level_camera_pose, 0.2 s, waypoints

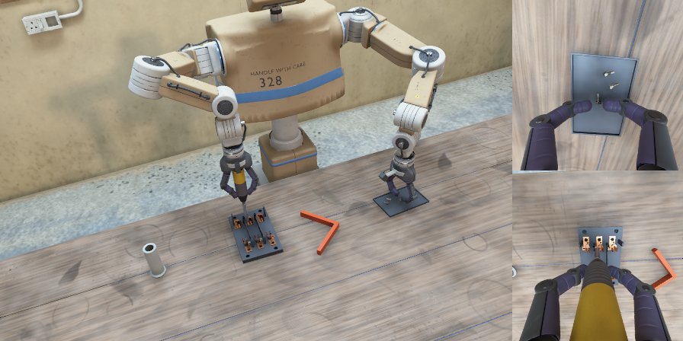R -147 874 1035, 2 100 -1, 98 -1 20, 26, tips 0 -22 146, 0 21 146. L 345 1005 1089, -1 100 0, -49 -1 87, 14, tips 0 15 130, 0 -15 130. Base. Camera 1025, -7 61 79, 99 12 0
R463719509502600499598499520026t500500500i500500500 L586751522499600500451499587014t500500500i500500500 B500500500

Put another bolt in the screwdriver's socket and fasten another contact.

R463719508502600499598499520011t500522491i500467483 Li500500499
